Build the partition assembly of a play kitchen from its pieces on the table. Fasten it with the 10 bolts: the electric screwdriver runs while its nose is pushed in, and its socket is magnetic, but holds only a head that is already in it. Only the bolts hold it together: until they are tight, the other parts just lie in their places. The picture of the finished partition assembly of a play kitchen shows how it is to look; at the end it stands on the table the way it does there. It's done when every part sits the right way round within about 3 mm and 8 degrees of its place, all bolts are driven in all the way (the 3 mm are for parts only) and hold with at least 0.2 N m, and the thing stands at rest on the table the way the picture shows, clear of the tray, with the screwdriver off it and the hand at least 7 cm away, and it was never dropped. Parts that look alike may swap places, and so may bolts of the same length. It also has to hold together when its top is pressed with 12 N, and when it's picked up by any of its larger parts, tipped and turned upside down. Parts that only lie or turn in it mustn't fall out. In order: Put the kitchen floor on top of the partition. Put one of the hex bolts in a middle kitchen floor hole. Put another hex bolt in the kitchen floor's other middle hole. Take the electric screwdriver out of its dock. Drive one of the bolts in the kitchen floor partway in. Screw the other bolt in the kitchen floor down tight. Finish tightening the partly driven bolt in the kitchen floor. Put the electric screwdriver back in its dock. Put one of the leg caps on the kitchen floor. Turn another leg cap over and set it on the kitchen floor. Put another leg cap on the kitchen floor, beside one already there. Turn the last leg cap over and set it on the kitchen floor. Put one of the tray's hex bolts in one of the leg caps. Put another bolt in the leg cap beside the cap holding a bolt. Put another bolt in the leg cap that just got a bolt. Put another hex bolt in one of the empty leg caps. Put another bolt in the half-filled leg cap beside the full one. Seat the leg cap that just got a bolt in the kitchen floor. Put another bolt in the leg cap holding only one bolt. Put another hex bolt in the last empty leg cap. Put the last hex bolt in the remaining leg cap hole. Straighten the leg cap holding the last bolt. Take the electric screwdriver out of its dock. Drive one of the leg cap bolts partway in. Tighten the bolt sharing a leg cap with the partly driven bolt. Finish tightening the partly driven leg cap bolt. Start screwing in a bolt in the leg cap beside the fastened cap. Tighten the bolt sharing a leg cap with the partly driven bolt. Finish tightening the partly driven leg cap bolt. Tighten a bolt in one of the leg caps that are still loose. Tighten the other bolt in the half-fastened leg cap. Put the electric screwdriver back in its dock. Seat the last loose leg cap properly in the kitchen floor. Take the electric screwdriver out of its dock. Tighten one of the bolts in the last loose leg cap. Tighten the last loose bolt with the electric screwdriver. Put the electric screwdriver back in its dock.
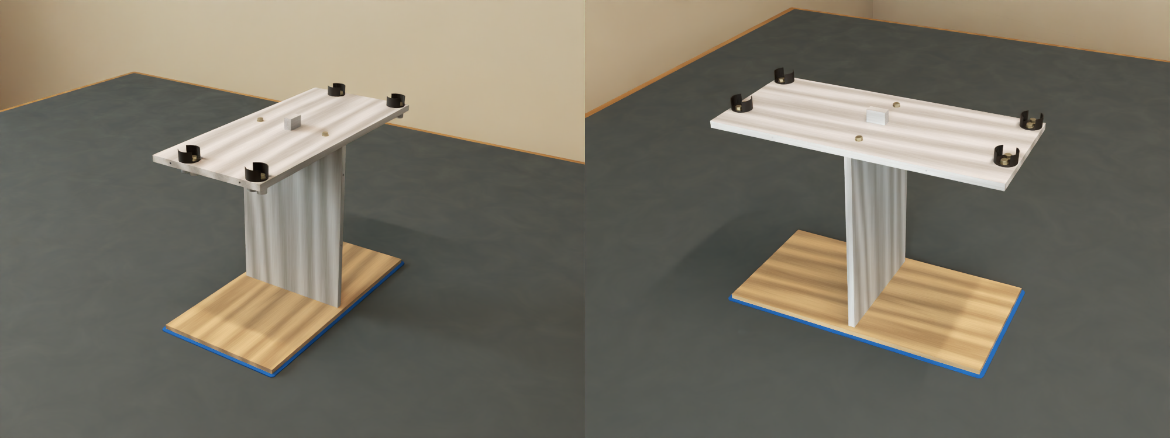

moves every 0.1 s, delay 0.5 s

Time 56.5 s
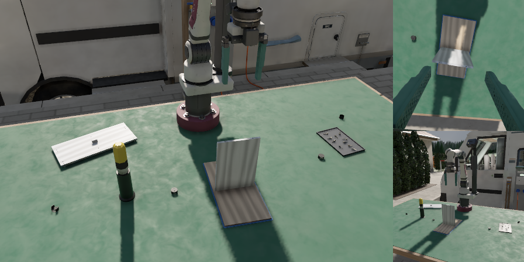C535 R530601446500600499596501527080

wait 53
R499500500501501499460
R497500501502503497460
R494501503504506494460
R487504506507511490460
R479508508510516486500
R472511510511519483500
R467514512510522483500
R464517514508524485500
R462519514507524487500
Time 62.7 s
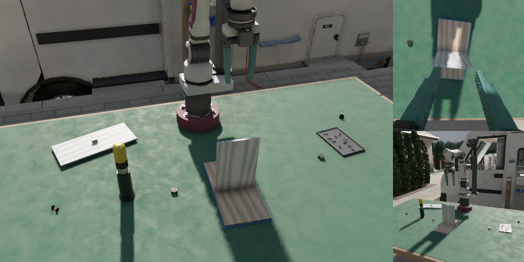C535 R528602447506600504598493520043

R461520514505524490500
R459522514504524493500
R458525514503524497500
R458526514502524500500
R457527514502523505500
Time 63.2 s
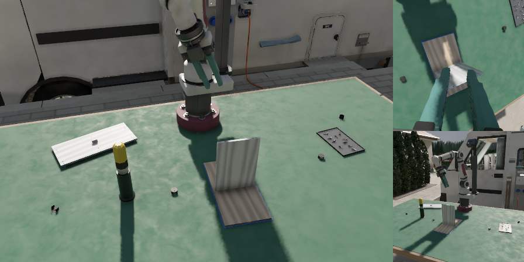C535 R509610454543590510588461474024

R456529515503521509500
R455530515503518512500
R454530515504515514500
R453531515505512516500
R453531515506509517500
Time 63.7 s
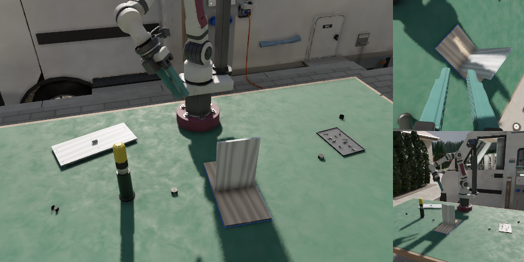C535 R488622460551586493567456440024

R453529515507506517500
R453528516507504516500
R453528516506501515500
R454528517506499514500
R454526517505499511500
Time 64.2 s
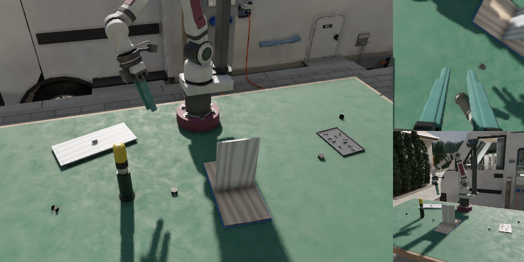C535 R461640469526596487553475419024

R455524517504499509500
R455524517
R456524517501499504500
R458523516501499503500
R462523515
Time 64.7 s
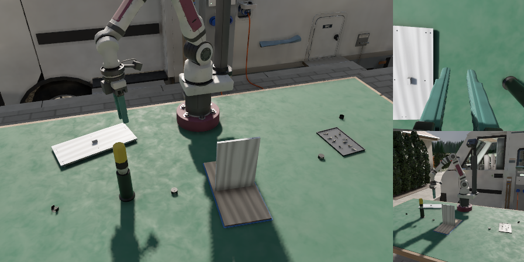C535 R439653477505600496554494416024

R469525511
R478525506
R488523502
R494519500
R497514500
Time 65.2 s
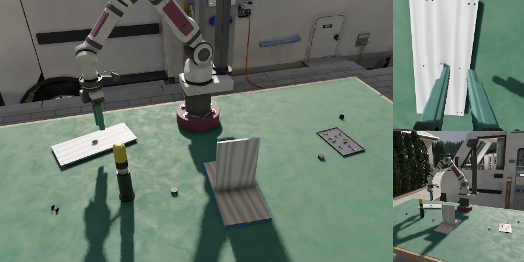C535 R416666486500600499554499416024

R499508500
R500504499
R500501499
hold
hold
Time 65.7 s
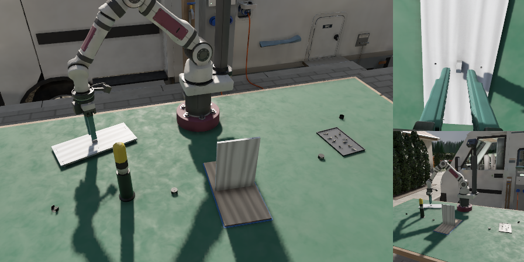C535 R408678489499600499554500416024

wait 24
R501503501
R503508502501500499500
R503509502
R501508501
R501505500
hold
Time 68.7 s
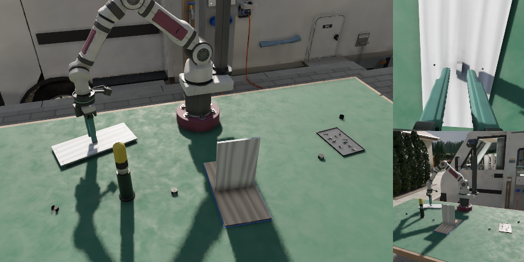C535 R408680489498600499555501416024

hold
R499500500500500500475
hold
R500500500
hold
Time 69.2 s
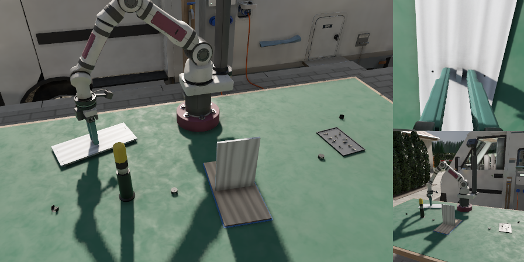C535 R409684489499600500555501416024

hold
hold
hold
hold
hold
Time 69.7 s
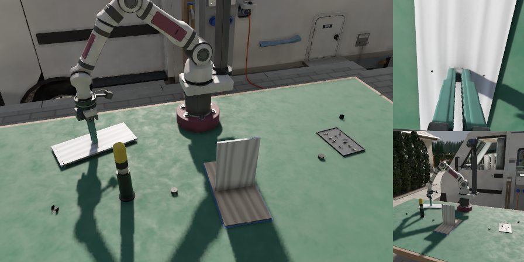C535 R409684489499600500555501416007

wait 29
R500499500
R500496500
R500492500
R501487500500501500500
R503482499500503500500
R505476496500507500500
R509473492500513499500
R516472486500519499500
R522472482500523500500
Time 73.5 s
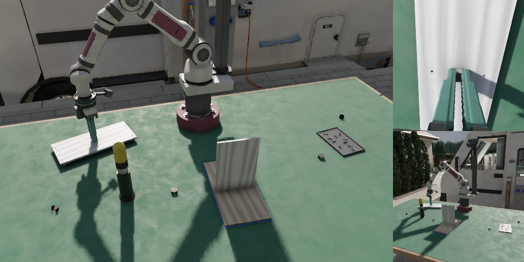C535 R409680489499600500554501416007

R528473477500525500500
R533474474500526499500
R538476473499526499500
R541478472499526499500
R542479472499525498500
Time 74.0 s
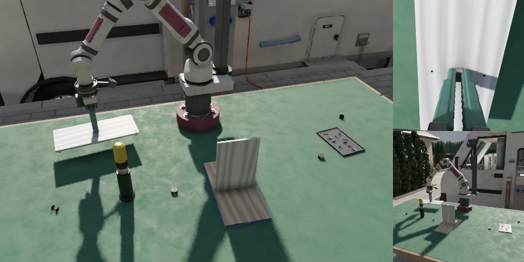C535 R416666484498600501529501404007

R542480472499525498500
R542481472499525499500
R542482472500524499500
R542483472500524498500
R543482472499525499500
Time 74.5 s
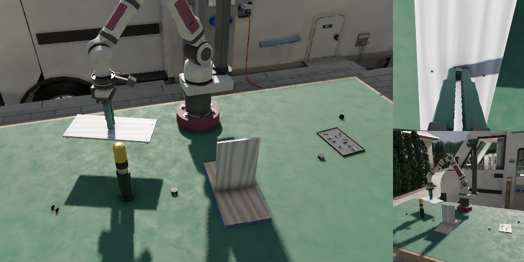C535 R433655471498600501486501401007

R543482472499525499500
R543482473499524499500
R543481473499524499500
R543480474499524499500
R545481474499524498500
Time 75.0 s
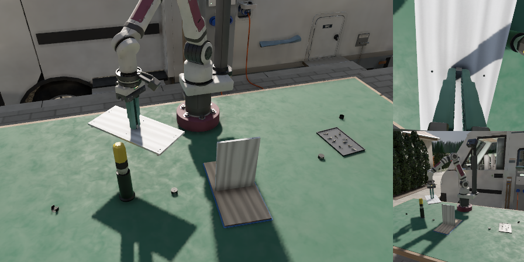C535 R456644456499600502443501418007

R544484476499523498500
R540486480500520499500
R533489485500516499500
R524493490499511499500
R515496494499506499500
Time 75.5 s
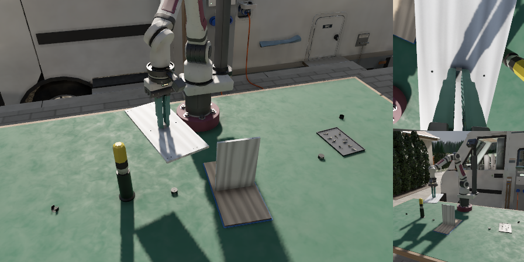C535 R479634443499600501413500451007

R507498497
R502500499500501500500
hold
R500500500
hold
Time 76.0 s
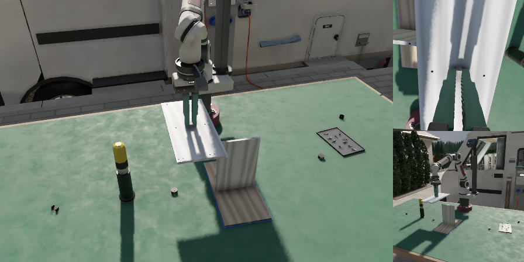C535 R497628435500600500402500480007

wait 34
R501499500
R504499500
R508499500
R516497501
R526495501
R535493500
R541493500
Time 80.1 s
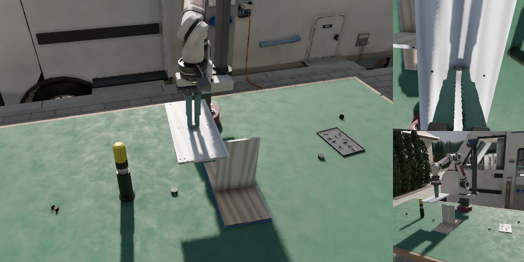C535 R498628434500600500402500481007

R542498500
R540505499
R532514500
R523519500
R512519500
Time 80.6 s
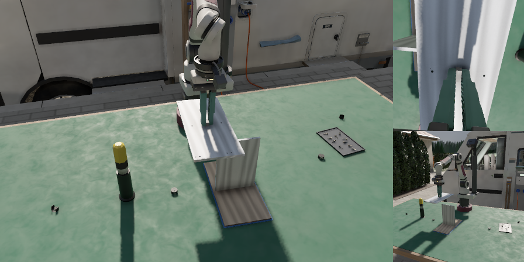C535 R509626435500600500402500481007

R505517500
R501512500
R500507500
R500503500
hold
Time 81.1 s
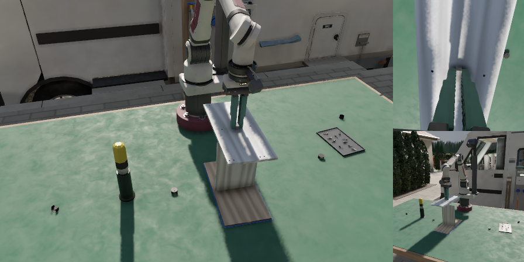C535 R527630435500600501402500481007

hold
hold
hold
hold
hold
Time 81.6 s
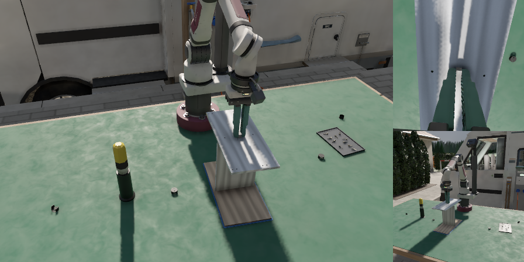C535 R529636435500600500402500481007

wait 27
R500501500
R500503500
R500504500
R500503500
hold
hold
hold
hold
hold
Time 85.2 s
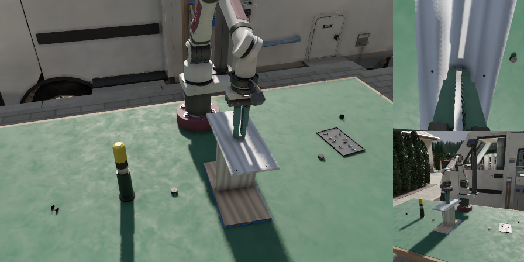C535 R529638435500600500402500481007

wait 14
R501499500
R501499501
hold
hold
hold
hold
hold
hold
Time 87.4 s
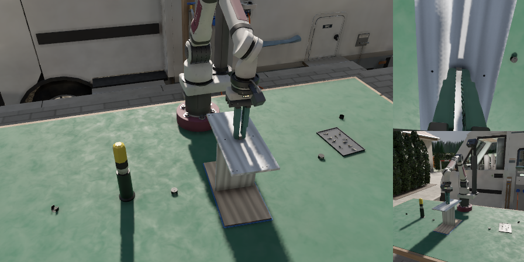C535 R529638435500600500402500481007

hold
hold
hold
hold
hold
hold
hold
hold
hold
hold
hold
hold
hold
hold
hold
R500500500
R500501500
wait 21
R500500500500500500517
hold
hold
hold
hold
hold
hold
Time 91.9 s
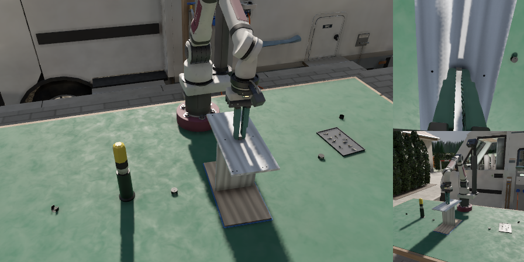C535 R529638435500600500402500481007

hold
hold
hold
hold
hold
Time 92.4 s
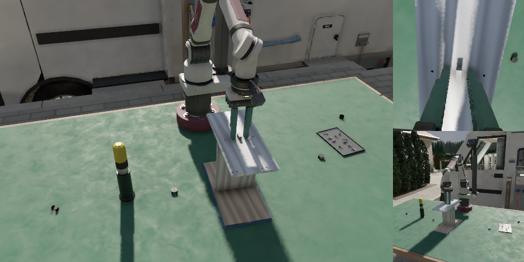C535 R529638435500600500402500481024

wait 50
R500499500
R500496500
R500492500
R500489500501499501500
R502488500501497503500
R505489502501494507488
R509492504502489512500
R514496507504484516500
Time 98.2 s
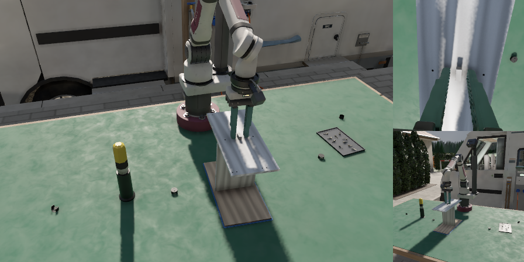C535 R529636435500600500402501481024

R522501510504479518500
R529505512504475518500
R534508514504474516500
R538511515504473512500
R541514516504473507500
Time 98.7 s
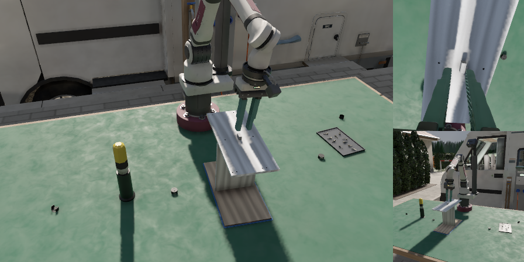C535 R532631436487599502406488468013

R543516515505474502500
R545518515506475498500
R547519515506476493500
R548520515507477488500
R549521516508478485500
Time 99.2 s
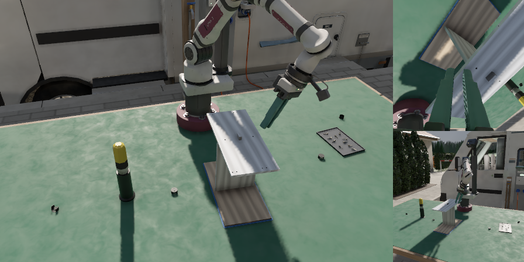C535 R549635443459591495438468429012

R549521516508480481500
R549522515507482478500
R550522514507486475500
R550522513507489474500
R550522511505493475500
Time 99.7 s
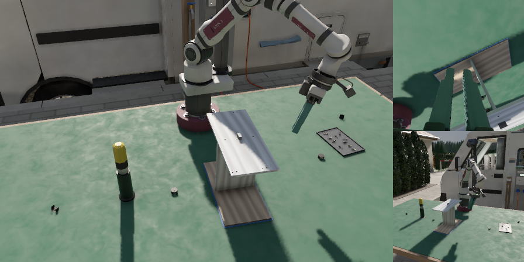C535 R574645451470595488474480405012

R550523511504496478500
R548523511503498482500
R545522510501500487500
R539519509501500492500
R531515507
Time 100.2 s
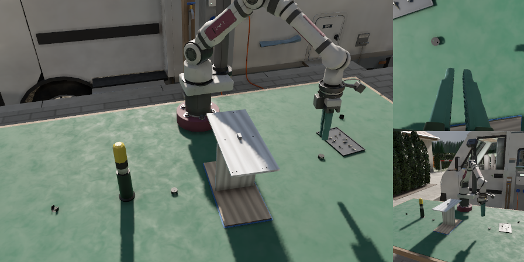C535 R601657459511599497498497400012

R521511504500501497500
R513507502
R507503501
hold
hold
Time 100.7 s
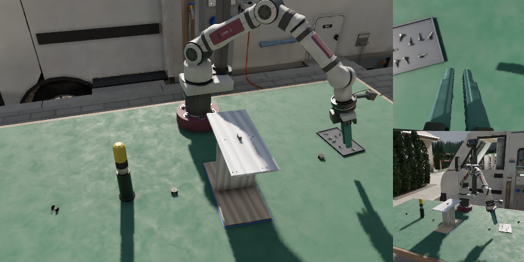C535 R624669466531595502502501400012

hold
hold
R500500499
hold
hold
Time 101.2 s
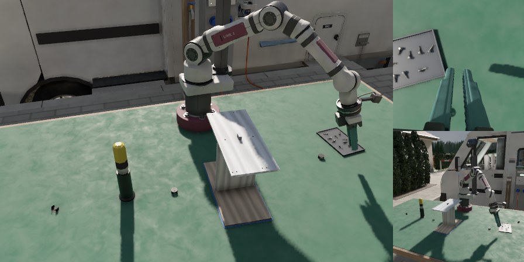C535 R629672467533594501501501400012

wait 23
R500498502498498501500
R501496504495495502500
R501492509491490505500
R500488516487486508500
R500484525484482509500
R500482532482479510500
R499485538484481511500
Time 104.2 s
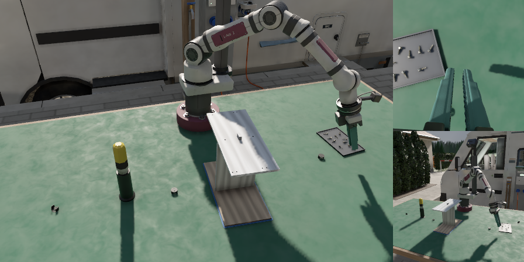C535 R629671468532595499505497400012

R497490543488485511500
R496500547495491510500
R495510548503497509500
R493520544510503509500
R492526538515508508500
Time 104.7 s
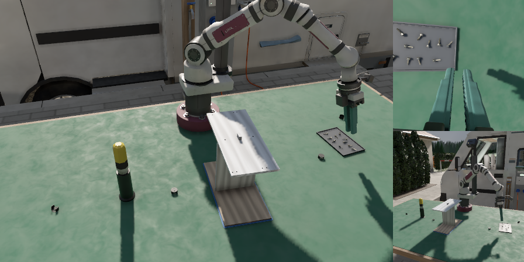C535 R629663482520596480538473412012

R493530529515510507500
R495531520513510505500
R496528512510507503500
R498524505
R499518501
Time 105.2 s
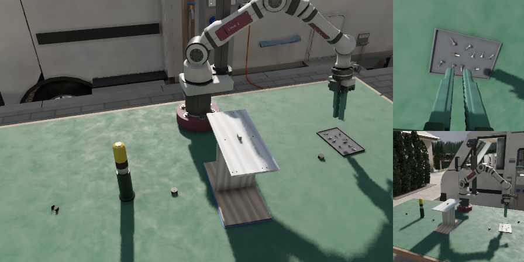C535 R626668503506598484546483413012

R499512500
R500506499
hold
R500500500501500500500
R500500500
